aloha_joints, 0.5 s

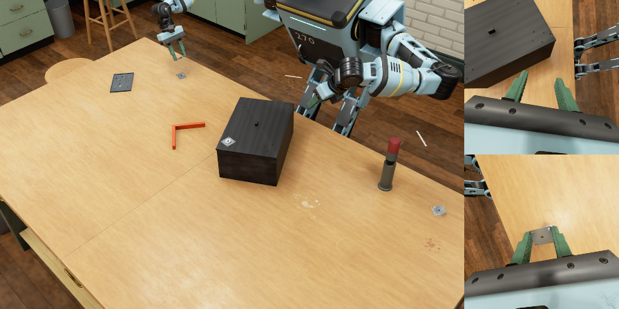R joints 109 89 -87 90 -66 82 -82, 410 -523 109, 0 40 -91, 98 -16 -7, 36. L joints 105 71 -63 116 -63 79 -57, 435 254 227, -1 -57 -82, -98 17 -11, 50. Torso joints 374. Base. Camera 1552 1035 1210, -50 -55 -67, -70 71 -6
[1.826, 1.241, -1.097, 2.027, -1.106, 1.383, -0.996, 0.45, 1.903, 1.554, -1.523, 1.576, -1.154, 1.438, -1.428, 0.33, 0.374, 0.000, 0.000, 0.000]

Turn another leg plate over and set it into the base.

[1.741, 1.244, -1.109, 2.041, -0.943, 1.141, -0.492, 0.45, 1.852, 1.522, -1.468, 1.788, -0.940, 1.304, -1.291, 0.00, 0.374, 0.000, 0.000, 0.000]
